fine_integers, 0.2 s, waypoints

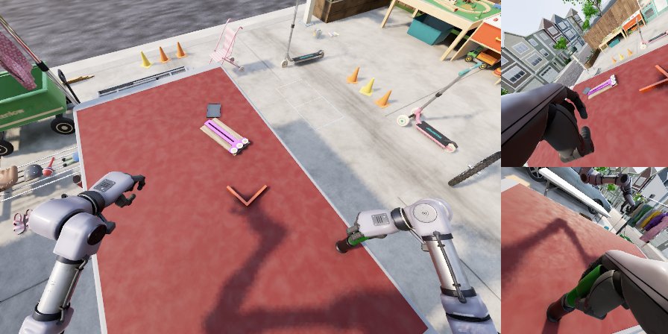R 396 -365 915, -4 3 -100, 3 100 3, 20, tips 15 31 124, 22 67 126, 5 66 125, -12 43 56, -28 40 51. L 509 360 1028, 26 0 -97, -91 34 -24, 5, tips 16 -32 108, 22 -61 110, 5 -44 74, -11 -40 66, -27 -38 59. Base. Head 0 58. Camera 229 0 1627, 53 0 -85, 0 -100 0
39558,-36482,91478,-404,-31039,-472,2031,1525,3139,12403,2226,6716,12552,500,6626,12548,-1176,4262,5566,-2777,4026,5057,50939,35953,102845,-16727,23892,-2196,518,1586,-3195,10825,2212,-6075,10952,500,-4352,7402,-1129,-3992,6579,-2705,-3760,5925,0,0,0,-14,10121

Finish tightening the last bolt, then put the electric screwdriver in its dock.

39616,-36499,91058,-386,-31041,-462,522,1857,5739,11402,2126,5407,12151,500,5169,11941,-1174,4265,5559,-2776,4029,5051,50964,35948,102853,-16726,23891,-2199,558,1592,-3188,10827,2251,-6103,11035,500,-4353,7412,-1135,-3990,6577,-2708,-3758,5933,0,1,0,13,10125
